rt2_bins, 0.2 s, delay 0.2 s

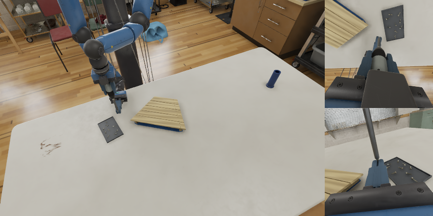R 410 -184 75, 96 -26 -9, -26 -97 0, 2. L 420 -187 238, 0 0 -100, -22 -98 0, 33. Base. Camera 1102 -160 832, -61 20 -76, 38 92 -6

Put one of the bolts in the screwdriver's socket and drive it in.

0 128 128 128 128 128 128 255 128 128 125 128 128 128 255 128 128 128
